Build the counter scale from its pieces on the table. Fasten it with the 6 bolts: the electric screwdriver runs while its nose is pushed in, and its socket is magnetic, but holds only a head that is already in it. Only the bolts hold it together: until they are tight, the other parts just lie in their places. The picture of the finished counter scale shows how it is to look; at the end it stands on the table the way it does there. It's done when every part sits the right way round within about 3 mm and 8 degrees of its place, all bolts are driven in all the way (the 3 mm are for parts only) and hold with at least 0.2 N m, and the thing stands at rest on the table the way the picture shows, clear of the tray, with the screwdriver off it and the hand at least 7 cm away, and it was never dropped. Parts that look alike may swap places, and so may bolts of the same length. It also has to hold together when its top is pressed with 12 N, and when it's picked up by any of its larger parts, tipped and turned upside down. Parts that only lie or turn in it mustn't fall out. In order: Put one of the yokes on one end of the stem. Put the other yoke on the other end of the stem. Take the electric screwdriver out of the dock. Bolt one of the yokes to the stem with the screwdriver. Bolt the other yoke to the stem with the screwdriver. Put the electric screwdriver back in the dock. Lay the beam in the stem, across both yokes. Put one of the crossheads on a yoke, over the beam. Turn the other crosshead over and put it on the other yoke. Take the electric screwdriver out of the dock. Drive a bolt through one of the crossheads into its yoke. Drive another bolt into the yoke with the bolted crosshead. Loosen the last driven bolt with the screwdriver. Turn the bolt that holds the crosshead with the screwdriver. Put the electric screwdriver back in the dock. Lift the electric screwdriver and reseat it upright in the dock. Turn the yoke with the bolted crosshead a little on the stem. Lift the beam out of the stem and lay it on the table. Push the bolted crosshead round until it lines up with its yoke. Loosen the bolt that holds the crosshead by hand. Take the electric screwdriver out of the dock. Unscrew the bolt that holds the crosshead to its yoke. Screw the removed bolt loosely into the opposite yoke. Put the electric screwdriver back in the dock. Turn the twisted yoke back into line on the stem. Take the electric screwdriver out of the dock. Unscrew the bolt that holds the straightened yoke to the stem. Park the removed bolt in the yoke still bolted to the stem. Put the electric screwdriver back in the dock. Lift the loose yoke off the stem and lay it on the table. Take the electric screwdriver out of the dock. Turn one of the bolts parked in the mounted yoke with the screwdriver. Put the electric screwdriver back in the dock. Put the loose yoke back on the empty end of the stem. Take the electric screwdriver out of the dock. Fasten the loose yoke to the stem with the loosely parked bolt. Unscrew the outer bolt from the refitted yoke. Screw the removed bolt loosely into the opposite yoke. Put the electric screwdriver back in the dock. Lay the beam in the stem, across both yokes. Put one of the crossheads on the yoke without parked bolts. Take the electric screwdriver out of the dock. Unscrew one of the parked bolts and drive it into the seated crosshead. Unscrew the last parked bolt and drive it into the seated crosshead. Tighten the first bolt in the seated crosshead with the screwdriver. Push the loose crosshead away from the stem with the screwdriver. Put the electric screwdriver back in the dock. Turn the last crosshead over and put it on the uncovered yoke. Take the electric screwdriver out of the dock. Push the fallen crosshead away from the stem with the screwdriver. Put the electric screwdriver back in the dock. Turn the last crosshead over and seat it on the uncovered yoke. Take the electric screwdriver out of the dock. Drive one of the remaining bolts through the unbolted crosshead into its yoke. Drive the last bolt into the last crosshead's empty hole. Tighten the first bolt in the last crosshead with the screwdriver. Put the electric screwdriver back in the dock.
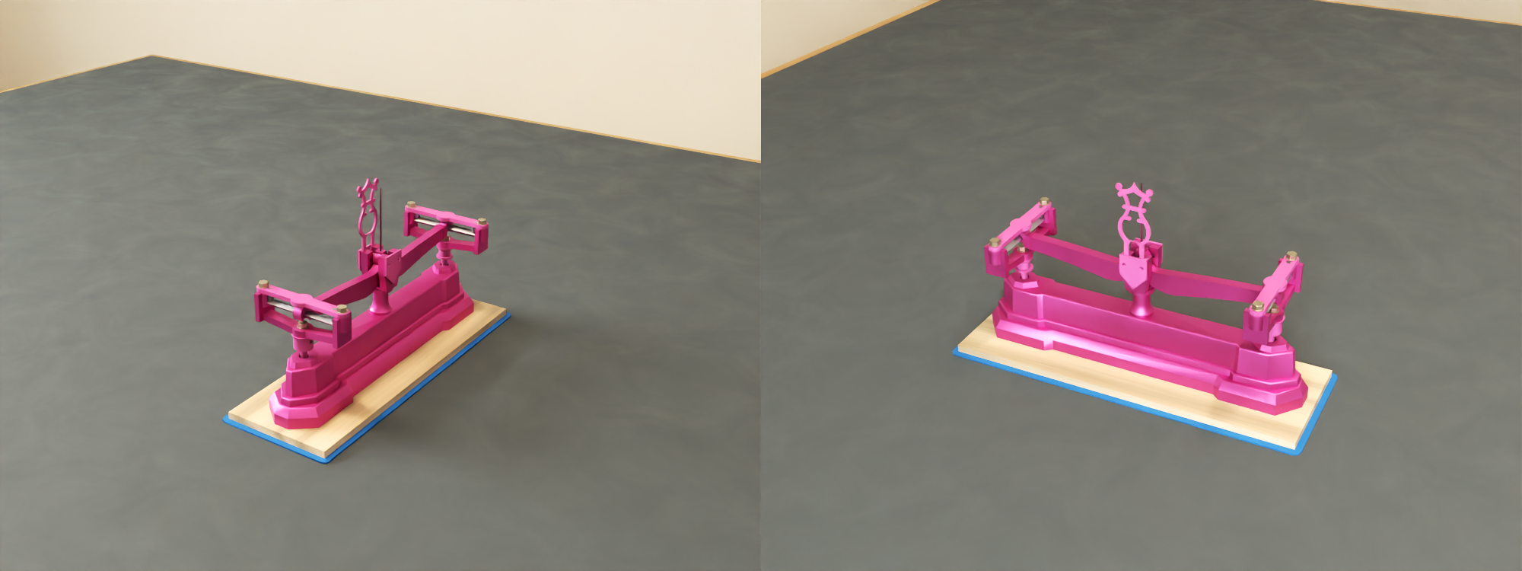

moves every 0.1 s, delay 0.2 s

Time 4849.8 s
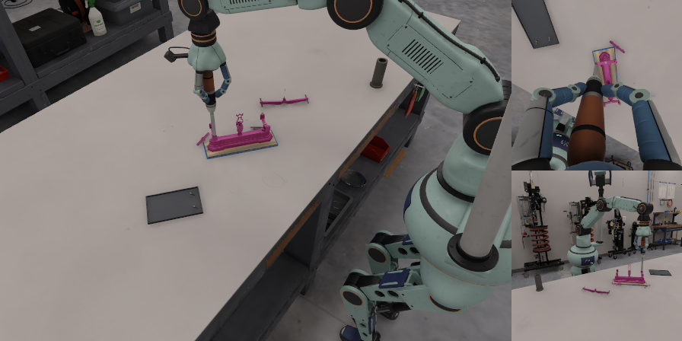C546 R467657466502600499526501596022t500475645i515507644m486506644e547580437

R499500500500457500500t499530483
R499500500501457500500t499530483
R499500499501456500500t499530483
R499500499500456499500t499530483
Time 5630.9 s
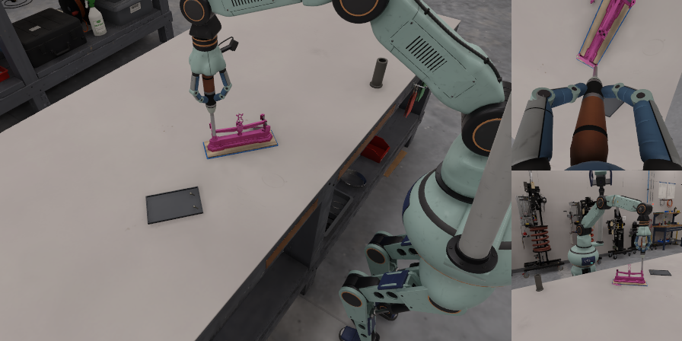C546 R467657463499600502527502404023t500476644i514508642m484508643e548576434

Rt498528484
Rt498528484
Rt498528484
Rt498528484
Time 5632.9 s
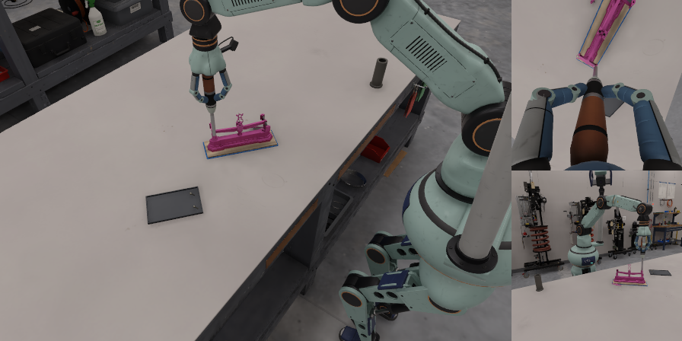C546 R467657463499600502527502404023t500476644i514508642m484508643e548576434

Rt498528485
Rt498527485
Rt498527485
Rt498527485
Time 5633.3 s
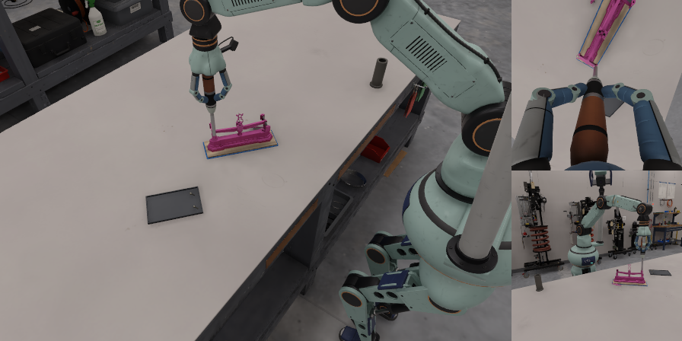C546 R467657463499600502527502404023t500476644i514508642m484508643e548576434

Rt498527485
Rt498527485
Rt498527485
Rt498527485
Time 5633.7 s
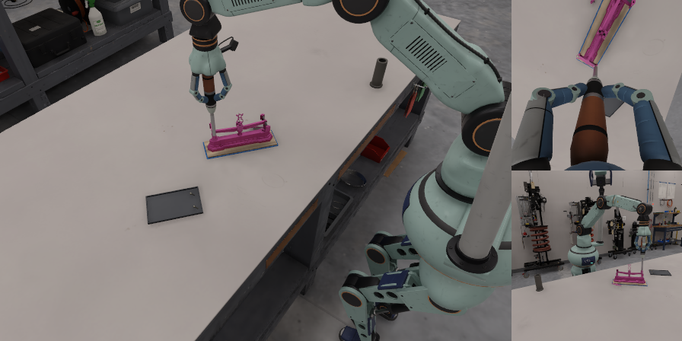C546 R467657463499600502527502404023t500476644i514508642m484508643e548576434

Rt498527485
Rt498527485
Rt498527485
Rt498527485
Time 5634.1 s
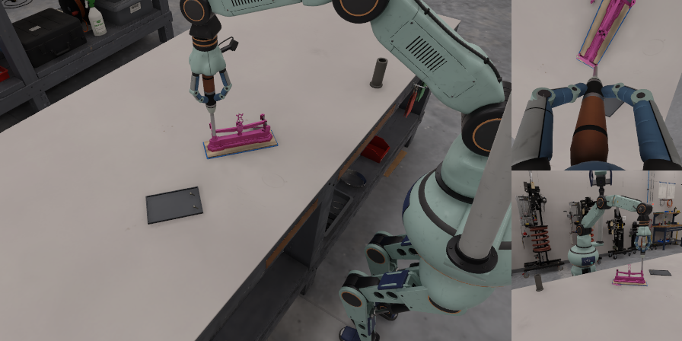C546 R467657463499600502527502404023t500476644i514508642m484508643e548576434

Rt498527485
Rt498527485
Rt498527485
Rt498527485m527480476
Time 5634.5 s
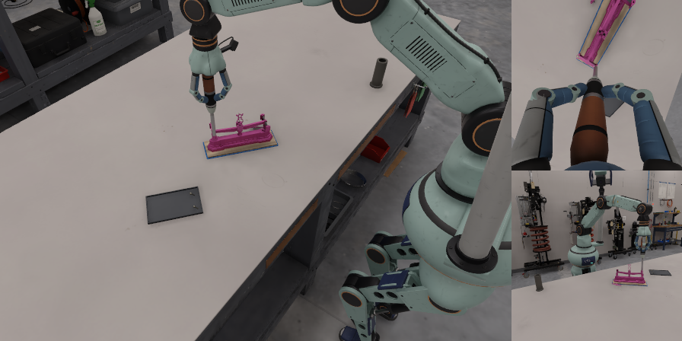C546 R467657463499600502527502404023t500476644i514508642m484508643e548576434

Rt498527485
Rt498527485
Rt498527485
Rt498527485
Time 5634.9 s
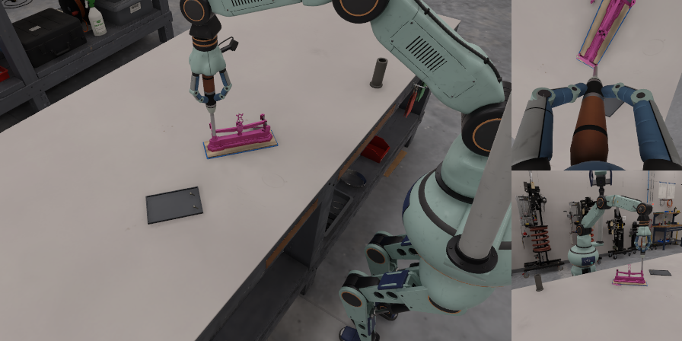C546 R467657463499600502527502404023t500476644i514508642m484508643e548576434

Rt498527485
Rt498527485
Rt498527485
Rt498527485
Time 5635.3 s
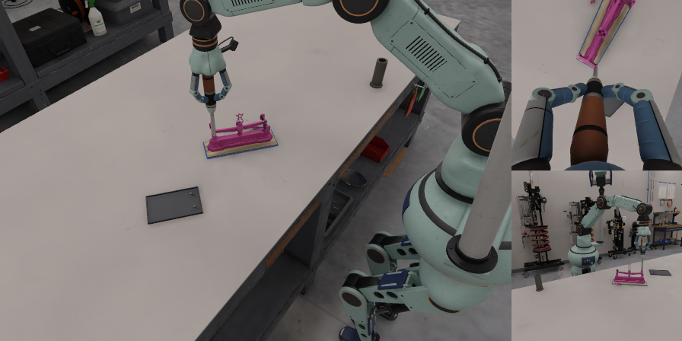C546 R467657463499600502527502404023t500476644i514508642m484508643e548576434

Rt498527485
Rt498527485
Rt498527486
Rt498527486i484488488
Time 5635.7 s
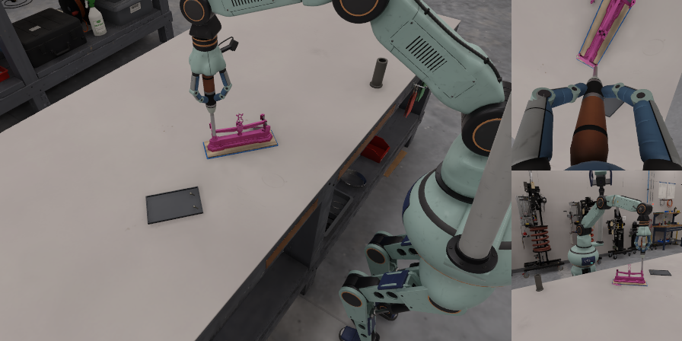C546 R467657463499600502527502404023t500476644i514508642m484508643e548576434

Rt498527485
Rt498527485
Rt498527485m527479476
Rt498527486
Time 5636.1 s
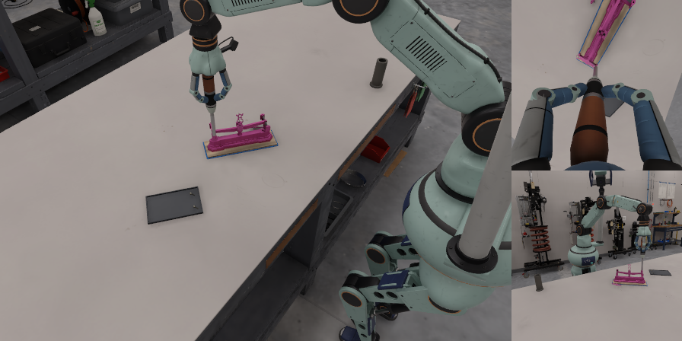C546 R467657463499600502527502404023t500476644i514508642m484508643e548576434

Rt498527486
Rt498527485
Rt498527485
Rt498527485
